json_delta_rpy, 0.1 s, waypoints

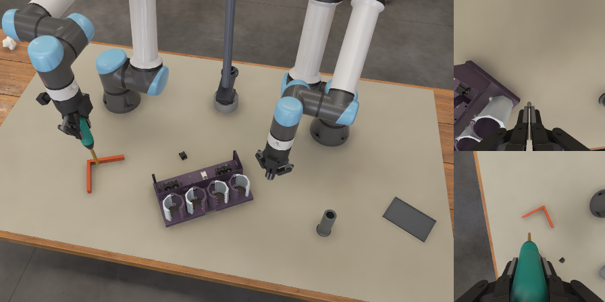R 469 -326 1096, 0 2 -100, -100 8 1, 36. L 379 223 883, 13 -8 -99, 29 96 -4, 2. Camera 1122 219 2011, -58 -11 -81, -19 98 0

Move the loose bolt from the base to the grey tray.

{"right": {"position": {"x": -0.4, "y": 1.0, "z": 1.4}, "rotation": {"roll": -0.1, "pitch": 0.0, "yaw": 0.0}, "grip": 0.31}, "left": {"position": {"x": 0.4, "y": 53.5, "z": -5.7}, "rotation": {"roll": 1.7, "pitch": 0.8, "yaw": 9.5}, "grip": 0.00}}
